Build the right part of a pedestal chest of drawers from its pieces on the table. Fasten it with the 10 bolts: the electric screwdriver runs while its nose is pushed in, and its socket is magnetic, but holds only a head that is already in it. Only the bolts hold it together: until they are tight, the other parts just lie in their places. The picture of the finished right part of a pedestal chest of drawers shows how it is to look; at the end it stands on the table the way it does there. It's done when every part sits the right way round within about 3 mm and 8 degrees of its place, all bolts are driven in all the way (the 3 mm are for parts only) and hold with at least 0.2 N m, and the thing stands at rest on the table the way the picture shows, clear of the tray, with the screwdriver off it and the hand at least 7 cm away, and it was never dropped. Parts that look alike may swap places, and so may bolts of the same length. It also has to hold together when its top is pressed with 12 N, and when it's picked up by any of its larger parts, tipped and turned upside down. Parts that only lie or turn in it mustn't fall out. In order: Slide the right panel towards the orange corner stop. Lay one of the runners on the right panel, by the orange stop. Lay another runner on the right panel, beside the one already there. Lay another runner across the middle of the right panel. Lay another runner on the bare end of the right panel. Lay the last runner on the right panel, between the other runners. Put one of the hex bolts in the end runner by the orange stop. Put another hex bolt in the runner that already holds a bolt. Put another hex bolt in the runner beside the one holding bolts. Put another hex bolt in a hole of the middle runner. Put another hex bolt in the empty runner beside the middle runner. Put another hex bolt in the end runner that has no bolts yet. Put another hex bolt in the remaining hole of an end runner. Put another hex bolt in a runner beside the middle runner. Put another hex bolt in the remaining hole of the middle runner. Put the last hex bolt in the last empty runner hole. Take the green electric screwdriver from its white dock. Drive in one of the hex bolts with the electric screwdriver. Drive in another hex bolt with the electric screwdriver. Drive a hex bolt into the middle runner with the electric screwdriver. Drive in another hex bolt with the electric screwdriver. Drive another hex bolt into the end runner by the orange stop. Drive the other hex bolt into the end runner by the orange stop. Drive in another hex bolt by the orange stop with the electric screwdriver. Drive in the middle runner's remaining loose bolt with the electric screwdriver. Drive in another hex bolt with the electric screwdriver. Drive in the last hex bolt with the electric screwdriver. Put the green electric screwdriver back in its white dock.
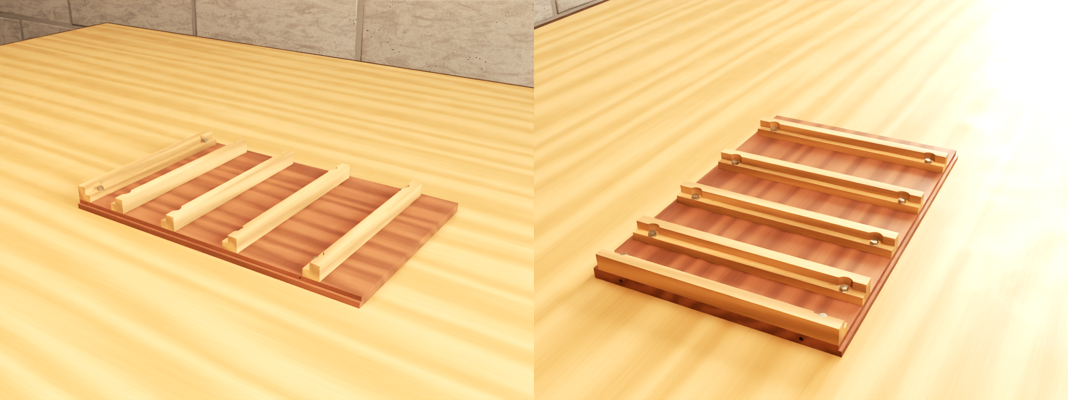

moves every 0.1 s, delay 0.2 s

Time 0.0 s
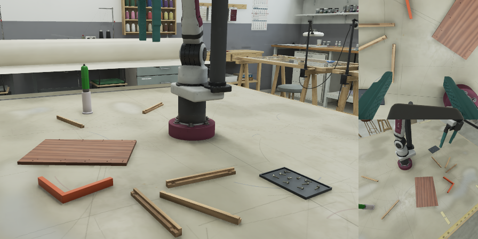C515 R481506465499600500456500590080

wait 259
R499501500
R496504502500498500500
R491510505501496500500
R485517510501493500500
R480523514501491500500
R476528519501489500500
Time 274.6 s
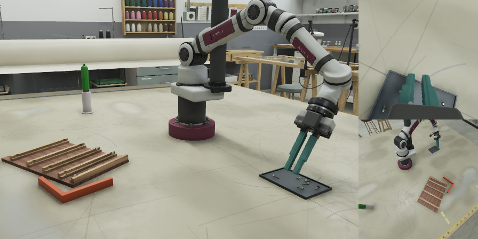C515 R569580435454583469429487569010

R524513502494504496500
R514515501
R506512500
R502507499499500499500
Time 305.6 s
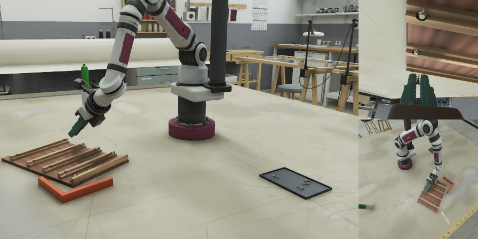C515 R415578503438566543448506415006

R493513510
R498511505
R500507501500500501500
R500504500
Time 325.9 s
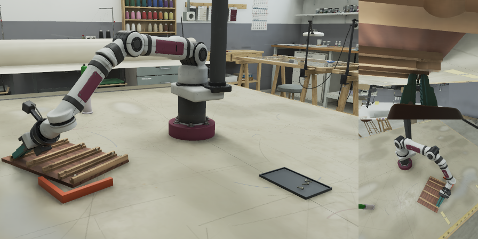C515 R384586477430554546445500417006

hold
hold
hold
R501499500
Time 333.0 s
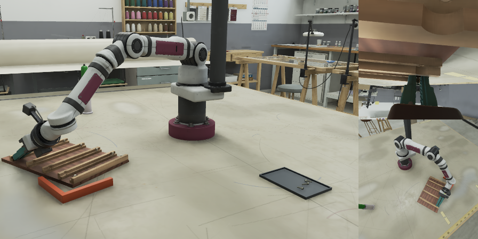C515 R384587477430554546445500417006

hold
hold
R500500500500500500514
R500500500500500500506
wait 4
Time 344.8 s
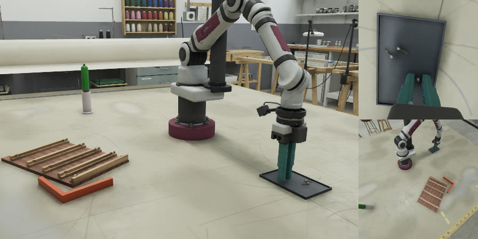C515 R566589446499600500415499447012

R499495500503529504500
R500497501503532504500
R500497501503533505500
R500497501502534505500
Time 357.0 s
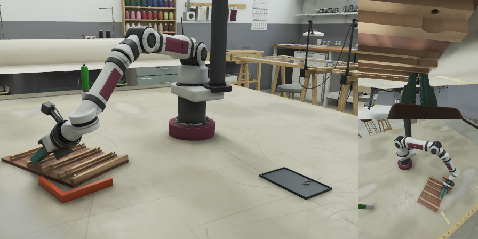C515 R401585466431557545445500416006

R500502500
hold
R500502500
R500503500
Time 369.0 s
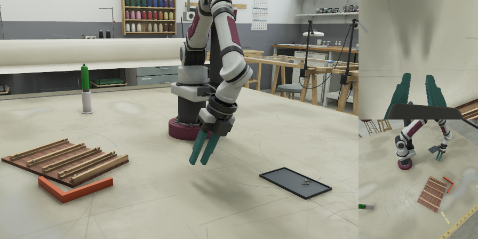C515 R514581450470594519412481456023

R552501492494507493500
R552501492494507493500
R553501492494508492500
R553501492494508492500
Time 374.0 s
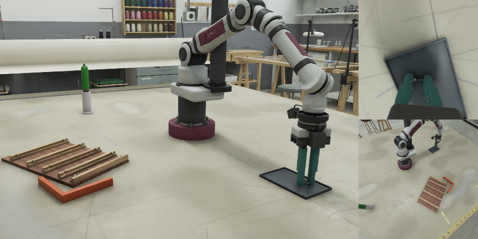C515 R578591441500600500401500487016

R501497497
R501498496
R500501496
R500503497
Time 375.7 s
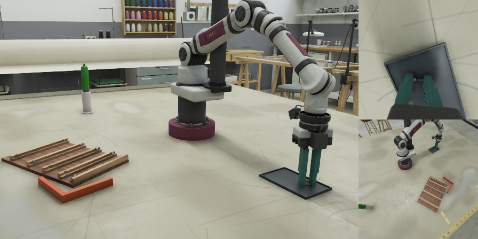C515 R578591439500600500401500487016

hold
hold
hold
R500499500
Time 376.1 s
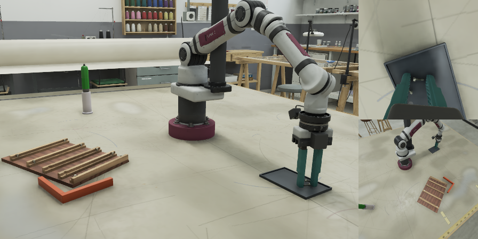C515 R578591439500600500401500487023

R500497499
R500495499500498499500
R501493500499494497500
R502491502499489495489
R503491504498482492500
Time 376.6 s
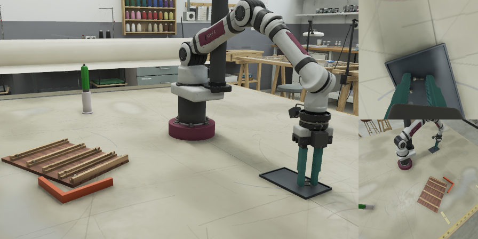C515 R578590439501600500401501486023

R504492505496477489500
R503492505493473487500
R503492505492472487500
R501493505491473488500
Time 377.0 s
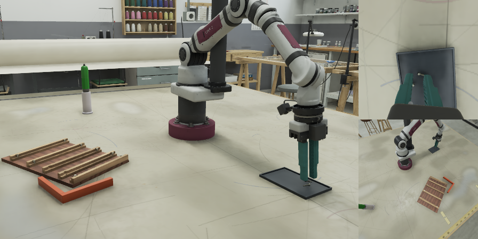C515 R579586441513599498409511461012

R501494505489474489500
R501494504488475490500
R502494504488477491500
R503494505488478491500
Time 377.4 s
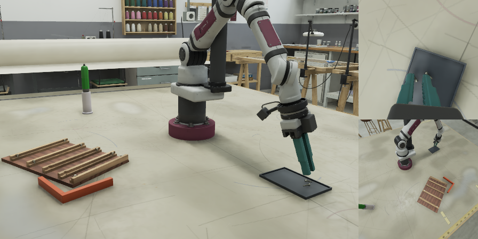C515 R580583443533594493435517426012

R503496505488480491500
R502500503489483493500
R502504502491487495500
R501509501494491496500
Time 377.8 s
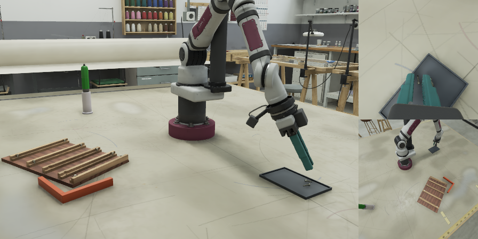C515 R581581445548587489464508407012

R500512500496495498500
R499511499
R499508499
hold
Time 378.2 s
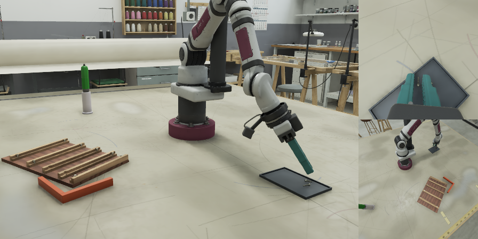C515 R581584445554583488478500402012

hold
R500500500
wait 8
R500501500
R500503500
R500505500500499500500
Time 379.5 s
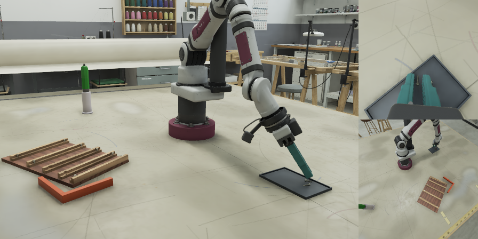C515 R581586445554583488478500402012

R500507500
R500507500
R500505500
R500502501
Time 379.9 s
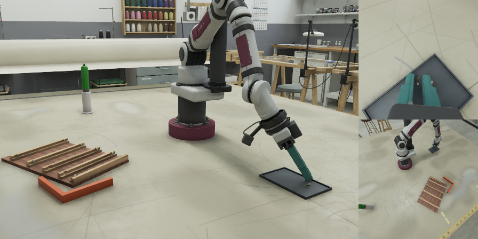C515 R581589445554583488479500402012

hold
hold
R500500500500500500488
hold
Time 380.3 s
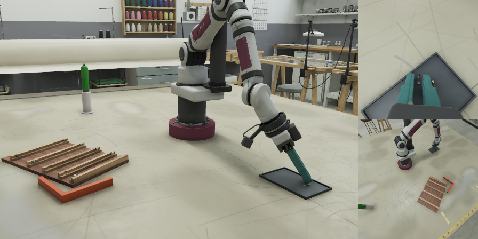C515 R581590445555583488479500402012

hold
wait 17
R500499500
R500495499
R498491499
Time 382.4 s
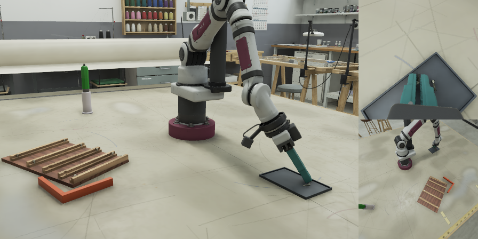C515 R581590445555583488479500402006

R494486499501500501500
R488484500502500503500
R477485501504500505500
R466489502505501508500
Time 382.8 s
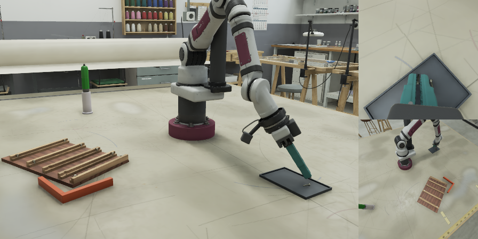C515 R580586445554583489479500402006

R455495502507502510500
R448499503507502512500
R445500504507502513500
R445500505507502514500
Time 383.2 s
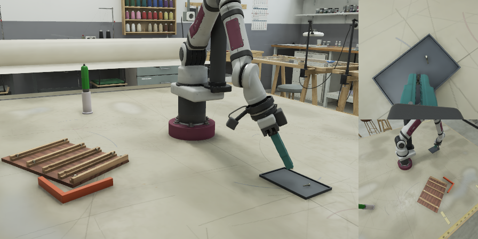C515 R566581445545589494477505403006

R446500506508503514500
R447500506508503514500
R446498506507503514500
R444497506506502514500
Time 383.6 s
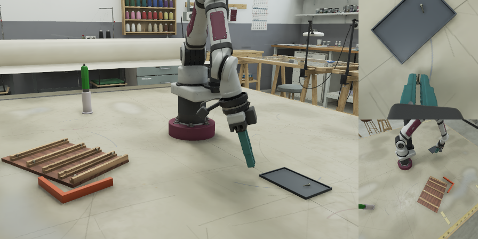C515 R542580447528596501472510404006

R444499506507502514500
R444501505507503514500
R444501504506503515500
R444501504506502515500
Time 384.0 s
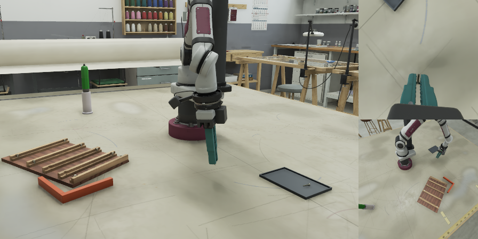C515 R518579449510599510466513407006

R444501504506502514500
R444500503505503514500
R445499503505503515500
R445500502505502515500
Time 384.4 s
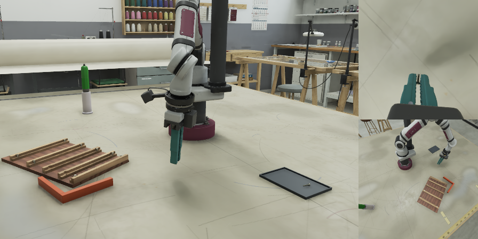C515 R494580451492598519460514409006

R445500502505502515500
R445500501505502515500
R445499500505502515500
R444498501504502514500
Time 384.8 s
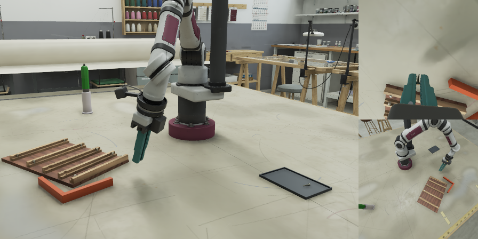C515 R470579452473593526453512412006

R444497503504501514500
R445497504504501515500
R446499503504501515500
R450502503504501514500
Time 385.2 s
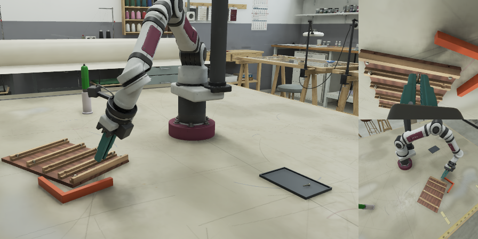C515 R446578452457584534448508415006

R457506503503501512500
R466509503502500510500
R478511502502500506500
R487512502501500503500
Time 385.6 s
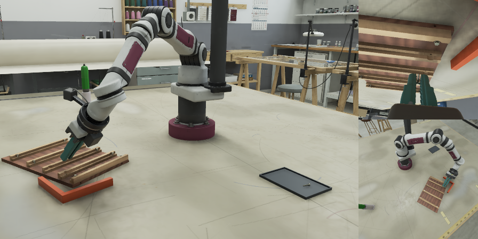C515 R425579454443572539445502417006

R494510502
R499507501
R500504500
hold
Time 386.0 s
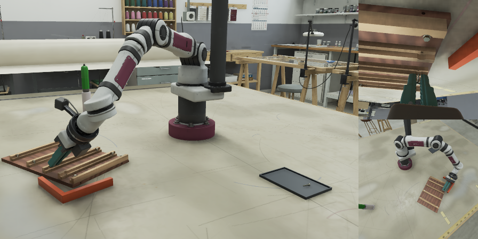C515 R418583455439568541445500417006

hold
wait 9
R498500501
R497500503
R496500503
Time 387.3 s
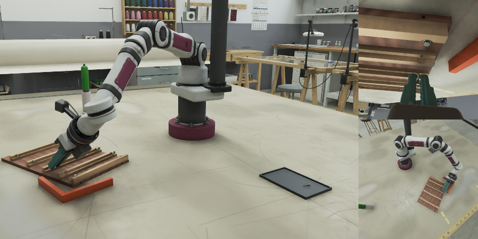C515 R418584455439568540445500417006

R495501503
R496502502
R497502501
hold
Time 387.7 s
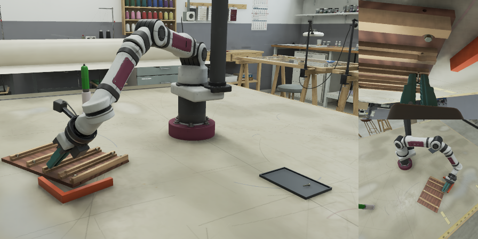C515 R416585456439568541445500417006

R500501501
R501502500
R501502500
R501502500
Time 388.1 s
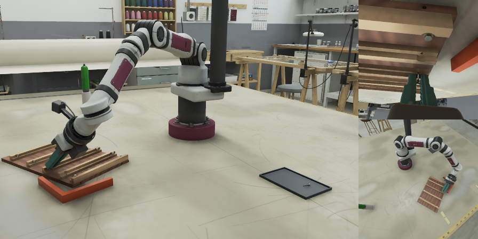C515 R416585456439568540445500417006

R500503500
R500503500
R500502500
hold
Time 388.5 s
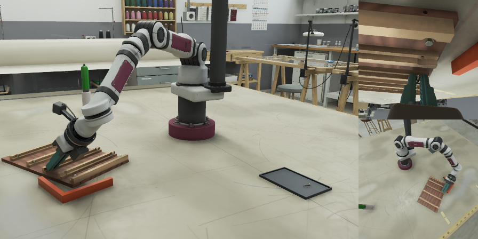C515 R416587456439568541445500417006

hold
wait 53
R500500500500500500514
R500500500500500500506
hold
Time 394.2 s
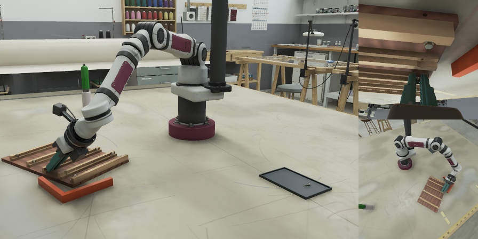C515 R416587456439568540445500417006

hold
hold
R500498500
R500495500
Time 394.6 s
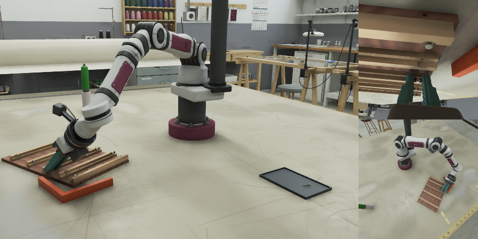C515 R416587456439568541445500417012

R504490500499501501500
R509486498497502501500
R518486497493505502500
R529490496490509504500
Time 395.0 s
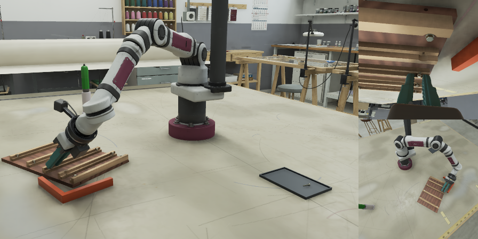C515 R418583456439568540444498417012

R540494494487512505500
R548497493484514506500
R553499494482516506500
R554500495482516505500
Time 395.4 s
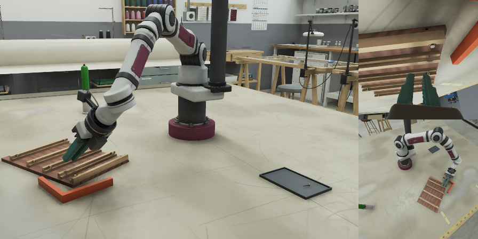C515 R431580454439571536434481427012

R555501496482517505500
R556501495482517505500
R555501495482517504500
R554500494482517503500
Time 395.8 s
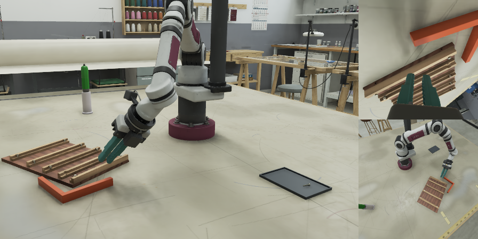C515 R458580451440575529422454457012

R555500494482518503500
R556500495482518503500
R556499496482518502500
R555499496482518501500
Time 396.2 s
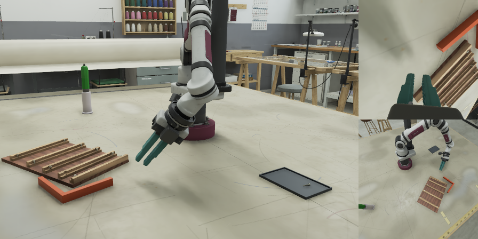C515 R479580449442578523419443488012

R555500495483518501500
R555500494483518501500
R555501494483519501500
R554502494483519500500
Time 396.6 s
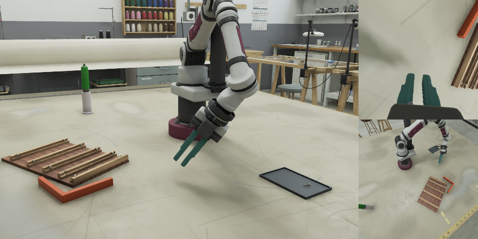C515 R506579447445582516423443529012

R555502493483519500500
R555501491483518500500
R554501492483518499500
R553501495483519498500
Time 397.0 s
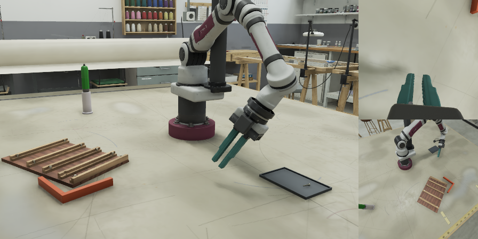C515 R527579445447584510435452559012

R553500495483519498500
R553500493483519498500
R554502492483519498500
R553504492484518498500
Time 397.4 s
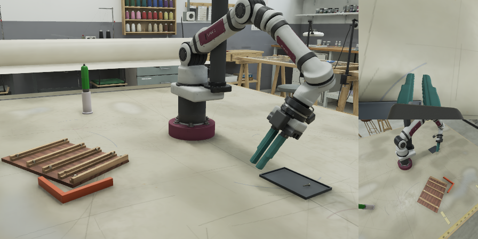C515 R553579442450587502458474587012

R548506493485516497500
R541509495487514497500
R529512497491511497500
R518514499494507498500
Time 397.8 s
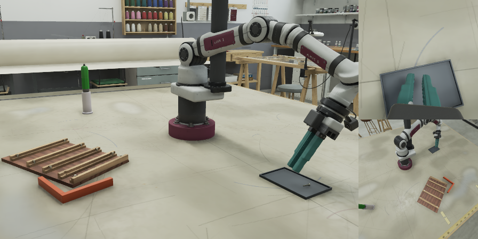C515 R571581440452588496479492597012

R509513499
R504511499499500499500
R502506499
R501502499
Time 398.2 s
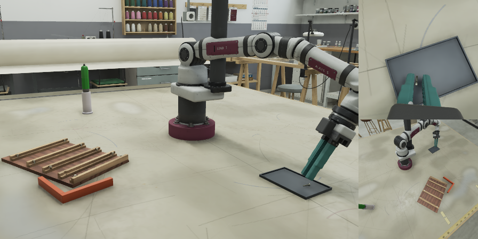C515 R578586439453588494487500599012

hold
hold
R500500500
hold
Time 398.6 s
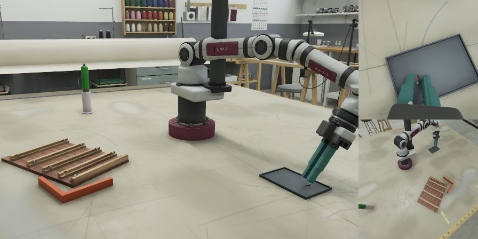C515 R578587439453588494487500599012

hold
hold
hold
hold
